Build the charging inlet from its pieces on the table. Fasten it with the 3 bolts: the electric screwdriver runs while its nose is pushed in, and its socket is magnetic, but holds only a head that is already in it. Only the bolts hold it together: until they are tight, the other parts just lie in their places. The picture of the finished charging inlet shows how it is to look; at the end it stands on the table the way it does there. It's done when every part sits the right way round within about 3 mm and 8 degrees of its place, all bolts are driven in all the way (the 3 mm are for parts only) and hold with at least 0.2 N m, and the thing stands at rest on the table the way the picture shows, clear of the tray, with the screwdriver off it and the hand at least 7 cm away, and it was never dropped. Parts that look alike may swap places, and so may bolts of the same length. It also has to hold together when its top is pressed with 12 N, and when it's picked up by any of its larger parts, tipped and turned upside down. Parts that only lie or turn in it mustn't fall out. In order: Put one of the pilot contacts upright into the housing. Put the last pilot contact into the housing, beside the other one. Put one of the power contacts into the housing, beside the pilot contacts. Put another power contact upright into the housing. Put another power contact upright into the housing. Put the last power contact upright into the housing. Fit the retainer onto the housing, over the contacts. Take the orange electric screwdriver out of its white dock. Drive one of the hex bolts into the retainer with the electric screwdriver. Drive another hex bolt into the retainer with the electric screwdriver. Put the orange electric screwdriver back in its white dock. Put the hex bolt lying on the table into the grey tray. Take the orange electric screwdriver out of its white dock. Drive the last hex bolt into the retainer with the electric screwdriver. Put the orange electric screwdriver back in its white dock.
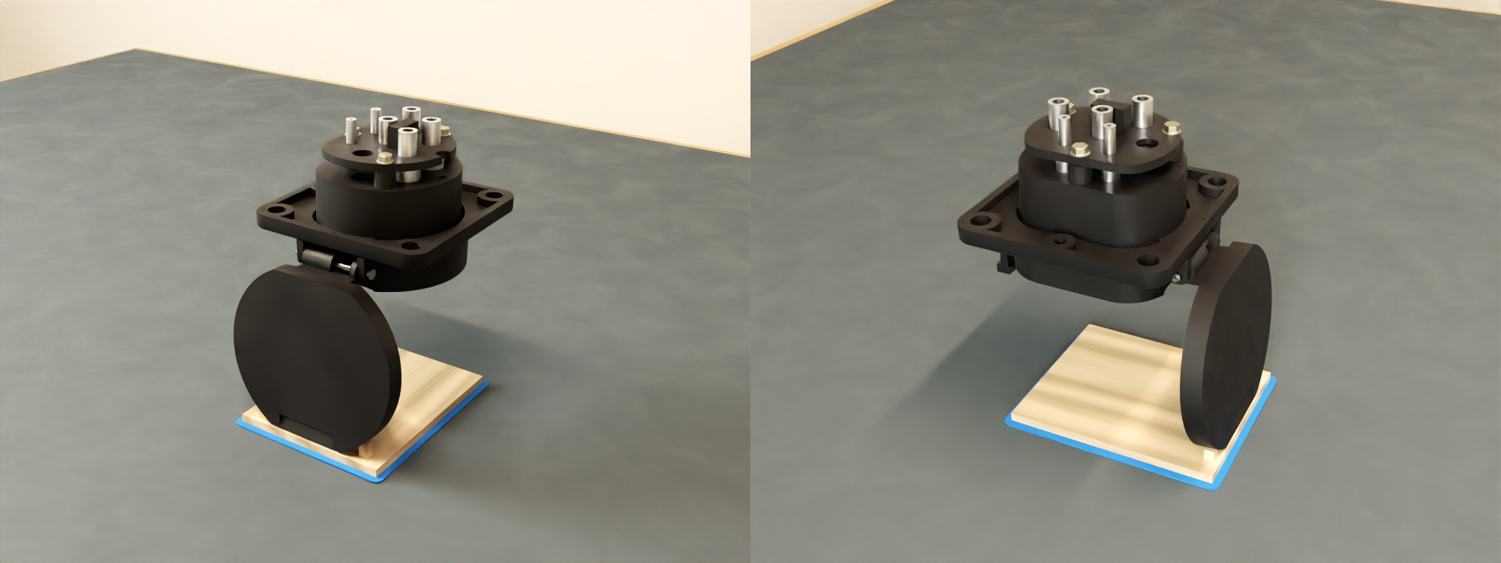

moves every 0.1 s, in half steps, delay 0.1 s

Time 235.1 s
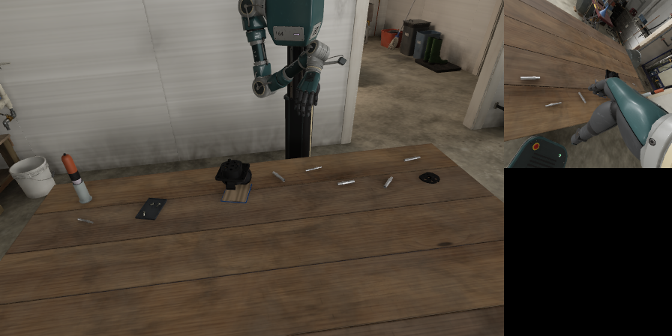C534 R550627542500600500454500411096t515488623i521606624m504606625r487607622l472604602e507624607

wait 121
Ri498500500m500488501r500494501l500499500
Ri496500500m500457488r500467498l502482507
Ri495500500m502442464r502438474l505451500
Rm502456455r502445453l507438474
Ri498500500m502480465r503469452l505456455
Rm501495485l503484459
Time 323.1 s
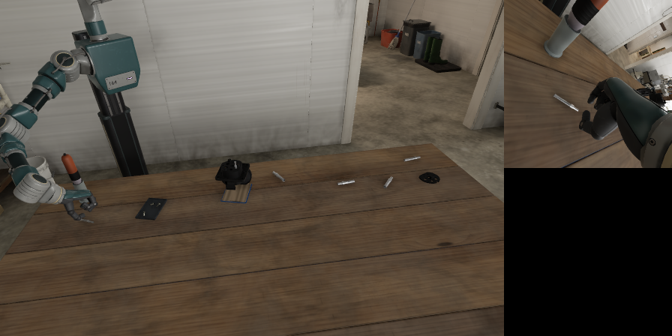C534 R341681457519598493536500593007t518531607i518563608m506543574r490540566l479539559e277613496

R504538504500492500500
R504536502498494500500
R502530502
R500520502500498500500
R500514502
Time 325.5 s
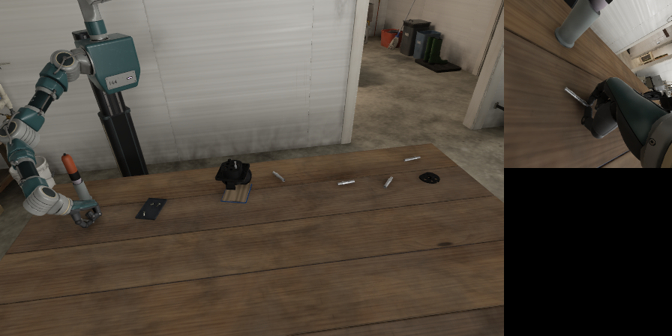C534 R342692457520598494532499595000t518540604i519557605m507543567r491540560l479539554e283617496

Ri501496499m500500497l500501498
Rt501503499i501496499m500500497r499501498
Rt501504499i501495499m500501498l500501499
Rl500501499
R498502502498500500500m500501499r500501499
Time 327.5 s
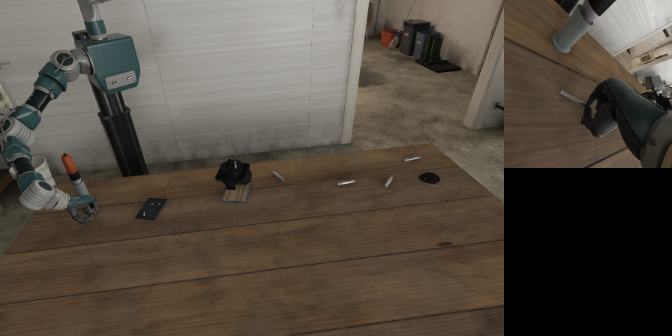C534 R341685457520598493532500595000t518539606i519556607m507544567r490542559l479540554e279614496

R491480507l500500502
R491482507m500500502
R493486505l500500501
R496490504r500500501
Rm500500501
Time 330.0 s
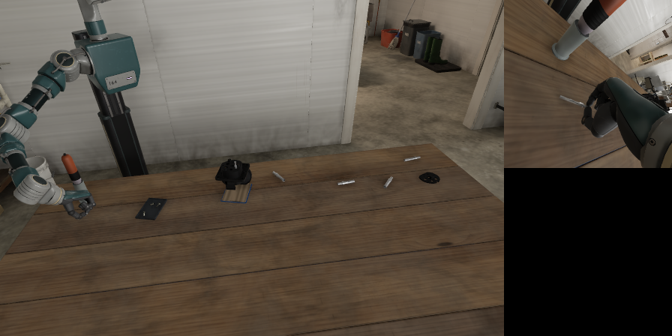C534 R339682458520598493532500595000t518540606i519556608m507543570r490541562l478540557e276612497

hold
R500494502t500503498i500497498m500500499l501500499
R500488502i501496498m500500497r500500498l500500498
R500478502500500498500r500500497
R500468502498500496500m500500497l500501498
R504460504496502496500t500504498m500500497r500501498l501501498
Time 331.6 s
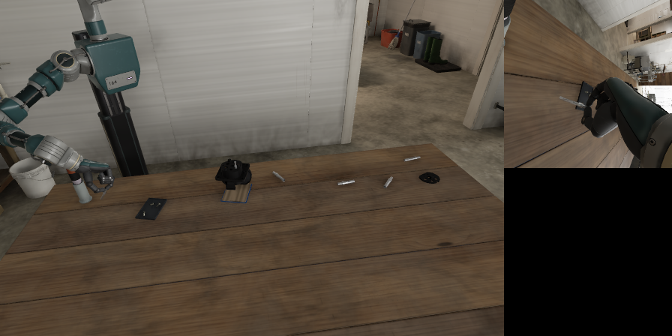C534 R365659466529588463554516582000t518540606i519556608m507544565r490542558l478542552e268606497

R585462533480518494500
R583464534479518494500
R585468537478518496500
R585470537478518496500
R587470535478518498500
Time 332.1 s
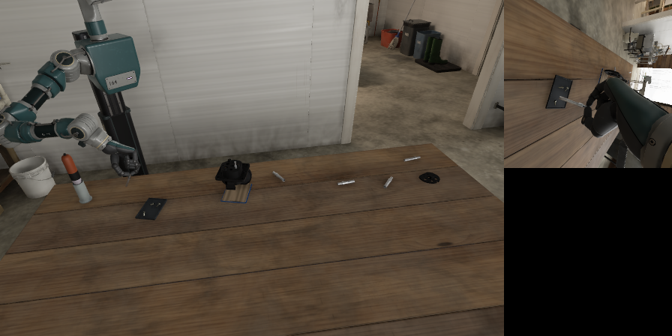C534 R387650474525578443568528568000t518540606i519556608m507544565r490542558l478542552e283612494

R587472535476516498500
R587474537476516500500
R585474537478516502500
R585472535478516502500
R587472535478514502500
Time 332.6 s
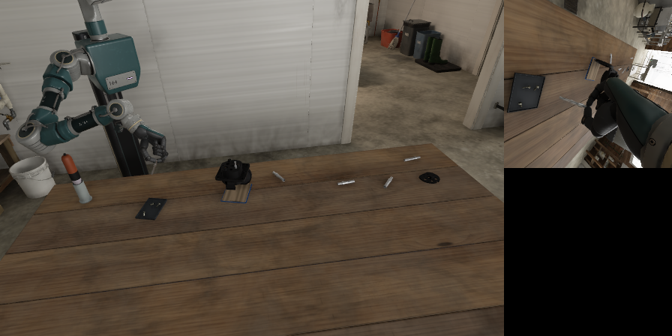C534 R410643482515565425577540550000t518540606i519556608m507544565r490542558l478542552e311619494

R589472537478514504500t501504497
R591472537479514506500
R591474537479512506500
R589476537479512506500
R589478535479512506500
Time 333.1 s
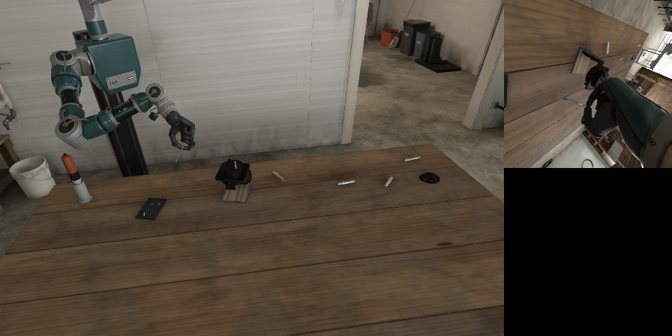C534 R433635491503549413580551531000t518540606i519556608m507544565r490542558l478542552e342616501

R583478532481510506500
R573480529485508507500
R556484522489506507500
R539490516491504505500
R521494508496502502500
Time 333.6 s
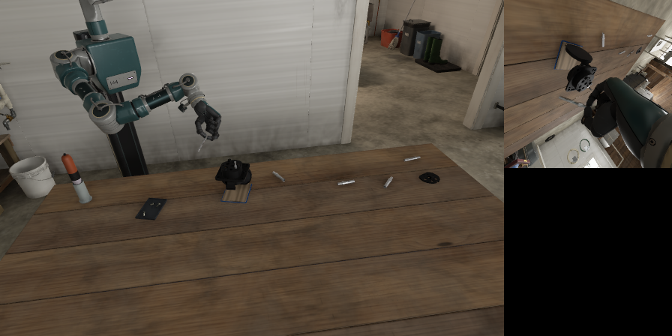C534 R452630497492537407579560517000t518540606i519556608m507544565r490542558l478542552e363609513

R508498505
hold
hold
hold
B500501500
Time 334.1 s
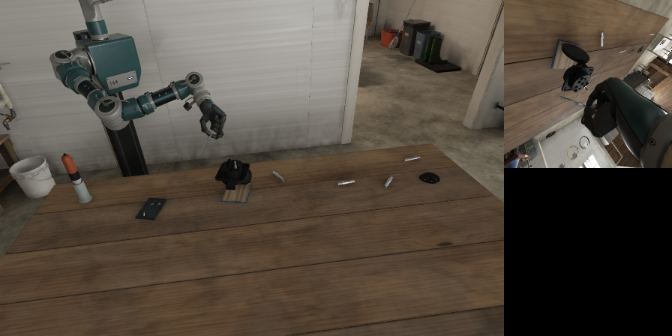C534 R454630498491536407579560516000t518540606i519556608m507544565r490542558l478542552e364608514

B504507499
B512519496
R504500502 B522532493
B527541492
B528543492
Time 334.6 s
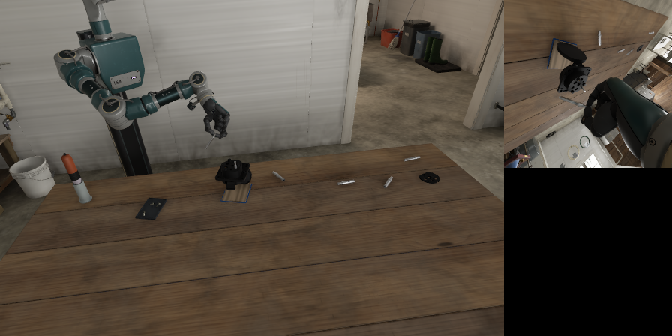C534 R462629497490536407579560515000t518540606i519556608m507544565r490542558l478542552e377608516

B524538493
B517526495
hold
hold
hold
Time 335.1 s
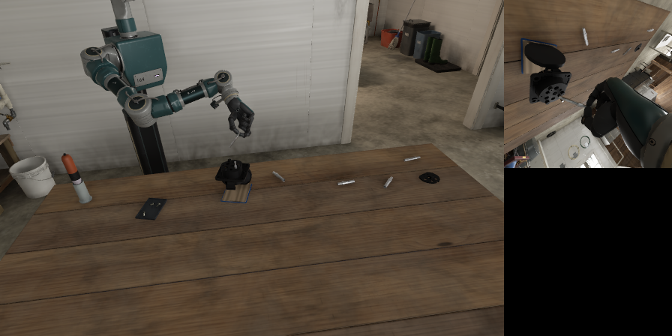C534 R479630498488536407579560513000t518540606i519556608m507544565r490542558l478542552e388608517

hold
hold
hold
hold
hold
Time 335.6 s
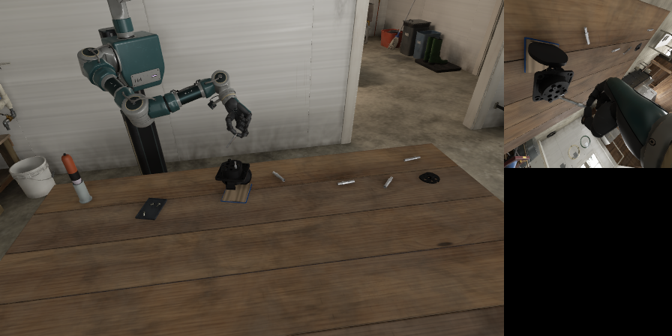C534 R477630498488536407579560513000t518540606i519556608m507544565r490542558l478542552e388608517

hold
hold
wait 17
R502500500
R511504489498500498500e502486496
R520508476496498496500e505474490
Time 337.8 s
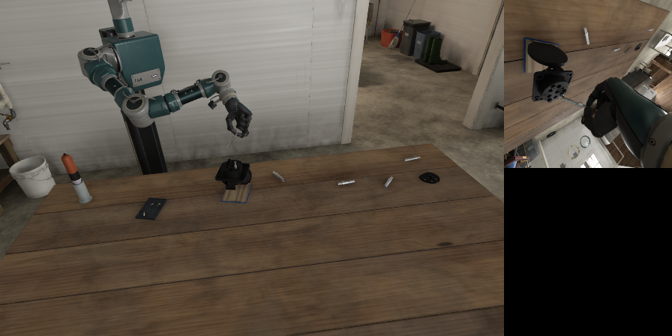C534 R477630497489536407579560513000t518540606i519556608m507544565r490542558l478542552e388607517

R530512463496496496500e507464491
R532518459497496494500e511464495
R523526470e508472497
R512532485e506484499
R504532496e504492500
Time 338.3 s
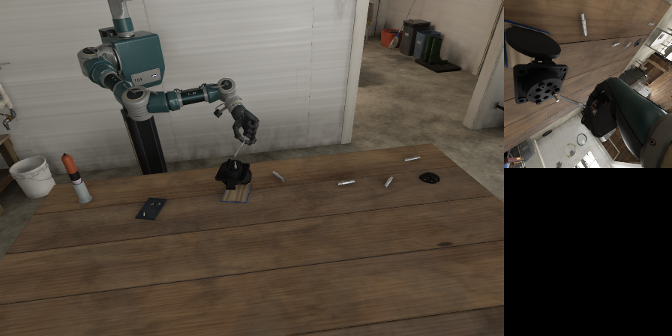C534 R484635488491533406581557513000t518540606i519556608m507544565r490542558l478542552e390600515

R500528502
R498520502
R500512502500500498500
R500506502
R500504504500500496500t500504498
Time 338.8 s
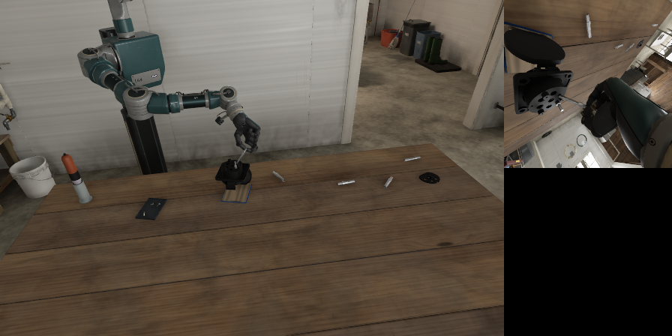C534 R485641488492534406582556513000t518540606i519556607m507544565r490542558l478542552e390601516

R500502504501500490500
R498500502501500486500
R494498499502500484500
R492496499502500482500
R490496501504500478500
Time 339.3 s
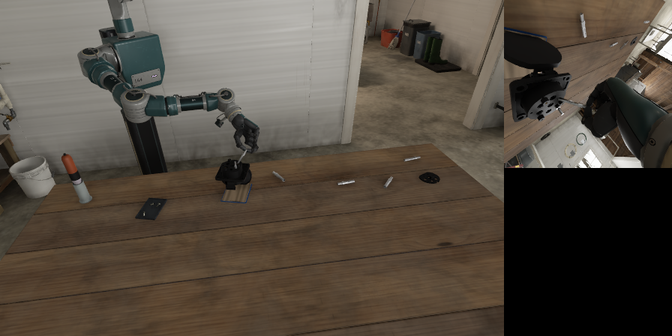C534 R484641488495536407587547514000t518540606i519556608m507544565r490542558l478542552e386603513

R488494501504500476500
R486492501503500474500
R486492501503500474500
R486496501505500474500
R486496499505500474500e465514485
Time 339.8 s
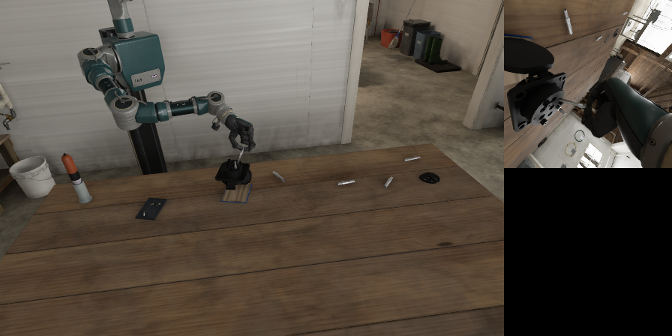C534 R482640488504539408595526515000t518540606i519556608m507544565r490542558l478542552e377608507

R488496501502500476500
R490498501502500480500
R494500501501500486500
R496500502501500490500
R496500502499500494500
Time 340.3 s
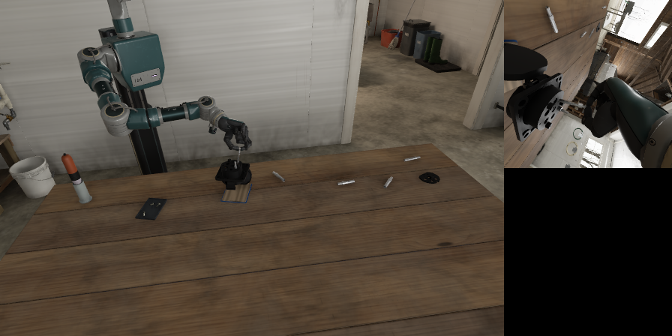C534 R479640487511541409598508516000t518540606i519556608m507544565r490542558l478542552e371611505

R496500504500500496500t501504498e492516503
hold
R500500502500500498500
hold
hold
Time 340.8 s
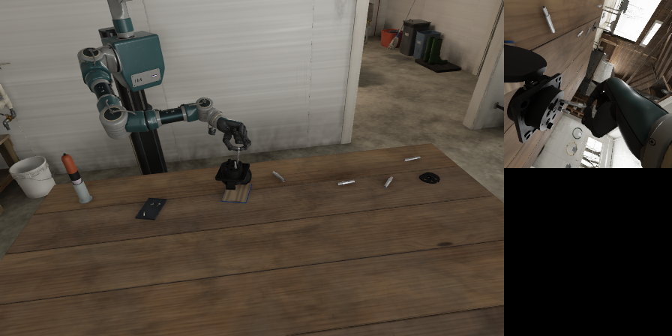C534 R479640487513541410599505516000t518540606i519556608m507544565r490542558l478542552e369613505

hold
R498500504500500498500
R496500502501500494500
R492500501501500490500
R492500501501500488500
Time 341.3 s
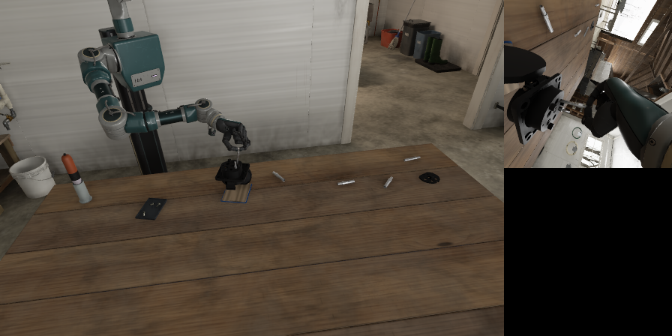C534 R478640487514541410599501516000t518540606i519556608m507544565r490542558l478542552e368615505

R492502501501500488500
R492504501499500488500
R492508501499500492500
R496510502501500494500
R498508504
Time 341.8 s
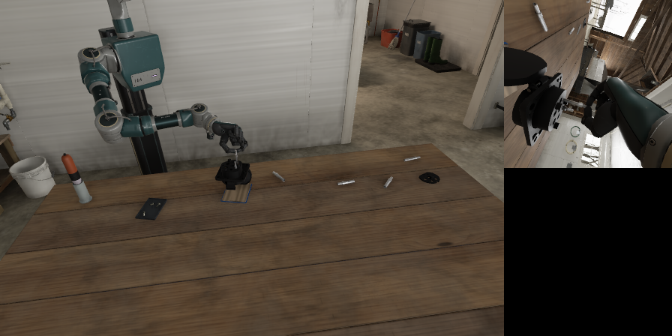C534 R476642486518540410598492516000t518540606i519556608m507544565r490542558l478542552e364618505

R498510504500500500500
R500510504502500502500
R500512502504500502500
R500510502510500505500
R500508500517498508500
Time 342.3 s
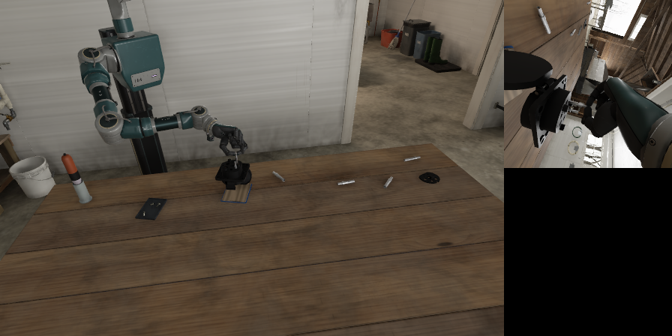C534 R476645487517544412599493516000t518540606i519556608m507544565r490542558l478542552e364619506

R500504500523498506500t501503498
R500506502523498506500
R500508502523500508500
R502506500523500508500
R502506502523498506500
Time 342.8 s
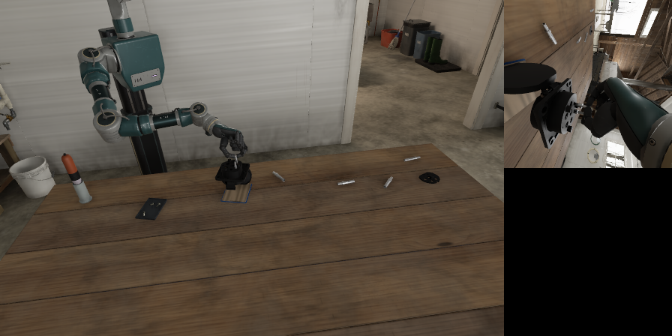C534 R476648486514562423599497515000t518540606i519555607m507544565r490542558l478542552e364616504

R500508502523498506500
R498508500525500509500
R500506500523500508500
R500508500521500506500e509482495
R500506502516500506500
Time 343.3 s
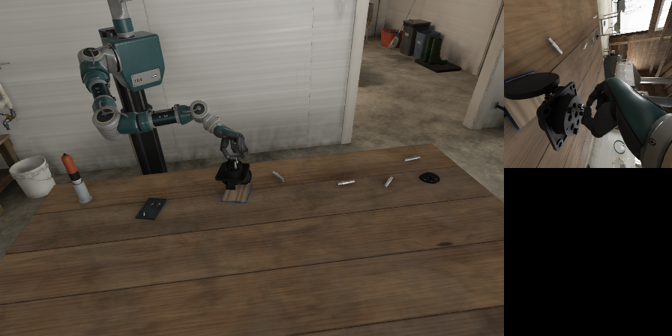C534 R476651487510578438599500516000t518540606i519555607m507544565r490542558l478542552e365612503

R500504502510500503500
hold
R500502502500500500500
hold
hold
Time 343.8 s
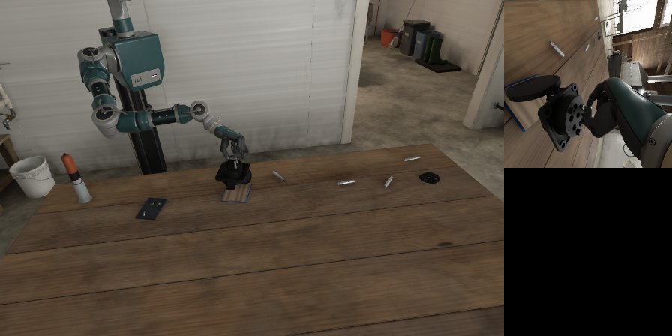C534 R476651487509581442599500516000t518540605i519555607m507544565r490542558l478542552e366611502

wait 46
Rt500503499
hold
hold
hold
hold
hold
hold
hold
hold
hold
hold
hold
hold
hold
hold
hold
hold
hold
hold
hold
hold
hold
hold
hold
hold
hold
hold
hold
hold
hold
hold
hold
hold
hold
Rt500502499i500498499
Rt500501500i500499500
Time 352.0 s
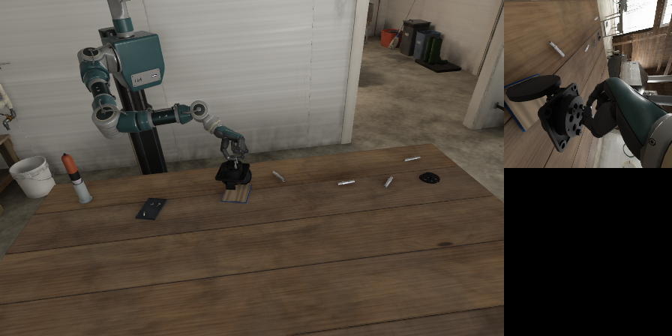C534 R476651487509581442599500516000t518540606i519555607m507544565r490542558l478542552e366611502

R498500502t500499500i500501500
Rt500498500i500502500
Rt500497500i500502500
Rt500497500i500502500
Ri500502500
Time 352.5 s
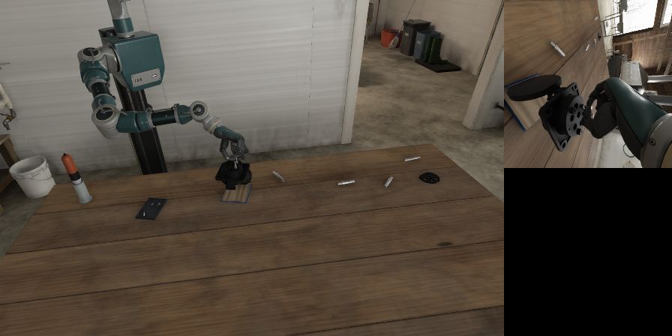C534 R475651487509581442599500516000t518537606i519558608m507544565r490542558l478542552e365611502

hold
R502496502t500499500m500499503r500500502l500499502
R502494504m500500506r500500504l500498504
R500490504t500498501m500499507r500499504l500500503
R500482504m499500506r500500504l501499504
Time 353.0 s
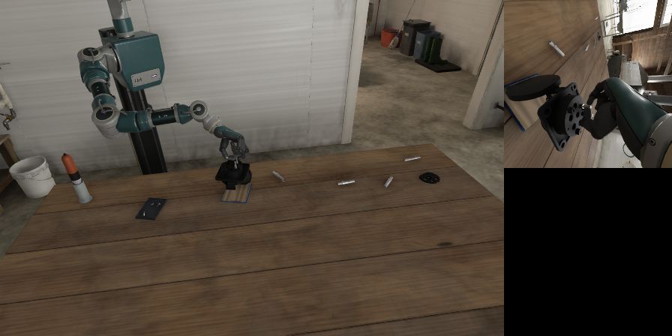C534 R475650487509581442599500516001t518536606i519559607m507544570r490542561l478540555e366611502

R499472506t500496500i499503500r500500502l501499504
R500464516504504500500t500493501i499506500m500500502r500500502
R501460528508508501500r500500502
R500464542512514501500t499496500m500500501
R497472552516520502500r500499501
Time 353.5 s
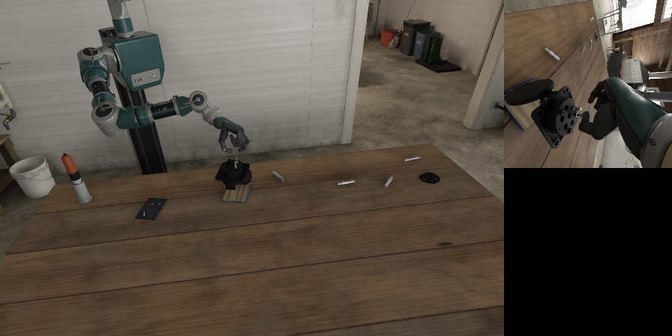C534 R475642492506584446599500510011t518528607i518565608m506543574r490541565l479539559e368608502

R498482560518526502500r500499501
R497492566520530500500
R497498570520530500500
R495498570518530498500
R495500570518530498500
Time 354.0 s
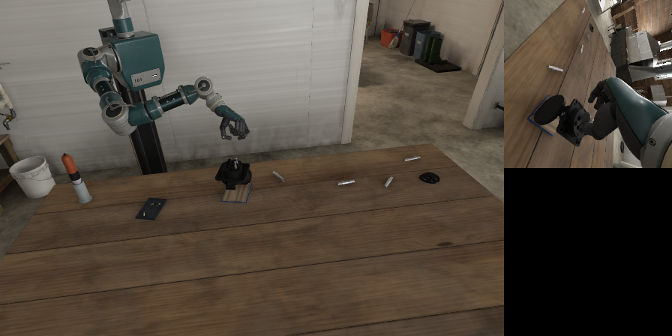C534 R474640509494592461599500484011t517528606i518565608m506543574r490540566l479539559e375611508

R495504572520530496500e526516525
R495502572521530494500
R495502574521530494500
R495500574519530492500
R495500572519530492500
